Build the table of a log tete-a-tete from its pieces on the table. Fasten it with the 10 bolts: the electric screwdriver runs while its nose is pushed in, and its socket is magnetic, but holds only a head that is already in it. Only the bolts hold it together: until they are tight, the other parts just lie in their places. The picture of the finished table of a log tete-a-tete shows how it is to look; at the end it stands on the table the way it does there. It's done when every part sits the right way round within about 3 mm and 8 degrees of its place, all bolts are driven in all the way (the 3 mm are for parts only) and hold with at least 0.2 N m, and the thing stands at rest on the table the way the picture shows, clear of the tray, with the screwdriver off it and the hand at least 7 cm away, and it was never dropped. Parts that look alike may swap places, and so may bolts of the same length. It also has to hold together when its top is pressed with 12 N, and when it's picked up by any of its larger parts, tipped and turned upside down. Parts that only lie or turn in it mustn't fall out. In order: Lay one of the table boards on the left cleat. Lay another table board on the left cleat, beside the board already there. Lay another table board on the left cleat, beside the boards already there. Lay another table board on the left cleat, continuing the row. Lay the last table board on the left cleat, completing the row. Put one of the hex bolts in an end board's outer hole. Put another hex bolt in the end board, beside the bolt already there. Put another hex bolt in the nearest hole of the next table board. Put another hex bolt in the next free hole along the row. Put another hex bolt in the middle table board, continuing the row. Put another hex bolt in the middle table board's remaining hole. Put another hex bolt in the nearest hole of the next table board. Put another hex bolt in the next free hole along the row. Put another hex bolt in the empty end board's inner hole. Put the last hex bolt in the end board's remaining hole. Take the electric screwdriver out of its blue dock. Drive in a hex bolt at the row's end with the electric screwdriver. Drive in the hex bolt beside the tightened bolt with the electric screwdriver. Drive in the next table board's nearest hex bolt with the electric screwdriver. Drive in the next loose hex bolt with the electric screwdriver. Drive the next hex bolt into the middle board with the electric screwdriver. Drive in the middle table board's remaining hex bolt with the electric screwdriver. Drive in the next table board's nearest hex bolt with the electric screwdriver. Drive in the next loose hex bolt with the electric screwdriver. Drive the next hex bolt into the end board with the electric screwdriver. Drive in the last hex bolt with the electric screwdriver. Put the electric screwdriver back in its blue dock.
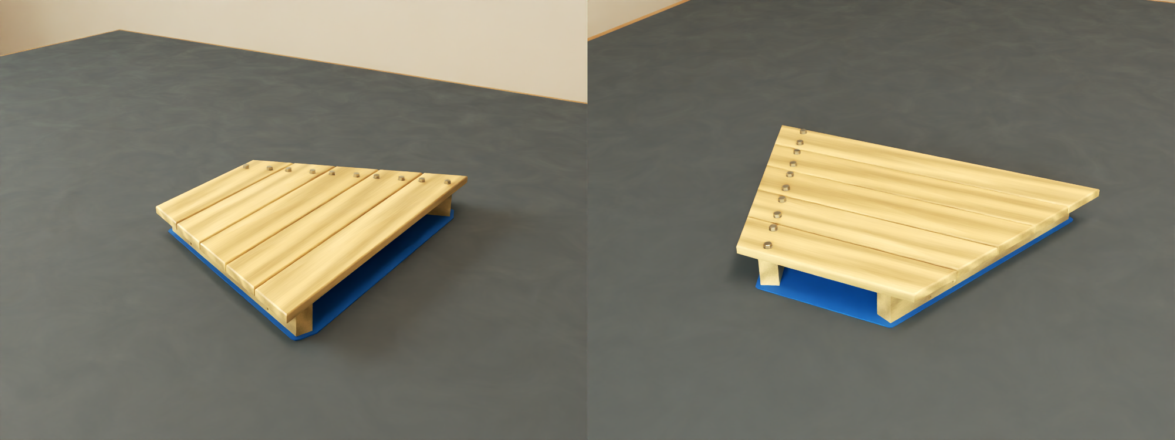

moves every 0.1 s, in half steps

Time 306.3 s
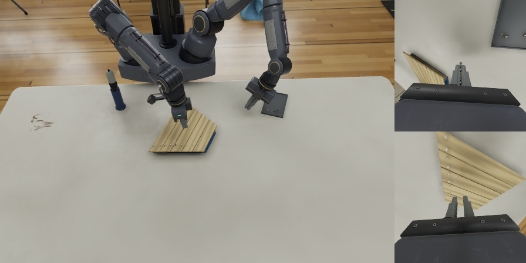C551 R482726438515599501490501599014e420637487 L543740472453588496583542463002e558629524

L436492463531442536500
L437492460536444536500
L437490460539446537500
L440488461540448536500
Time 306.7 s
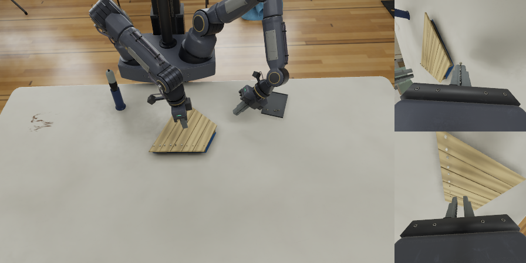C551 R482726438515599501490501599014e419637487 L530739463434575494574566512002e559634517

L438488462544450538500
L439490463548454538500
L439492463550458537500
L439490463550462537500
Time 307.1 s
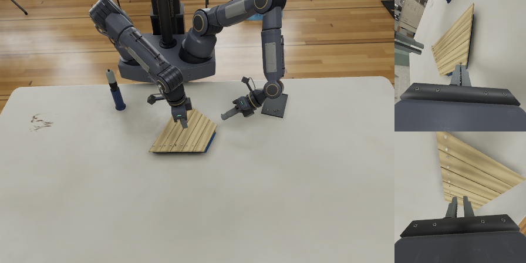C551 R482726438515599501490501599014e419637487 L517737455418557493543569559002e559641508

L439490463553464538500
L441488463557468538500
L441486463558472540500
L442486464557476538500
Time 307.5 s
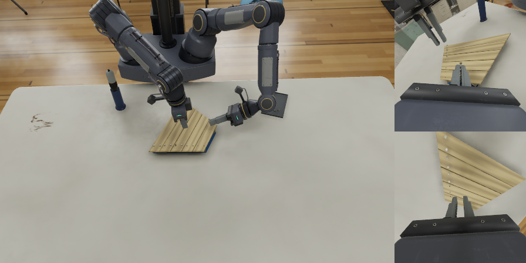C551 R482726438515599501490501599014e419637487 L504734447407536492508543590002e558651499

L444488468556478537500
L438492471549484531500
L436498474539490525500
L435500481526494516500
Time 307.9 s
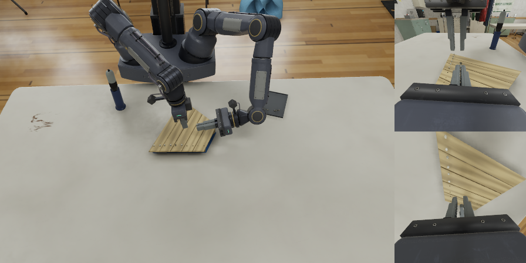C551 R482726438515599501490501599014e419637487 L491733440402518490491506599002e555659492

L441502489513498507500
L455502496
L472502498
hold
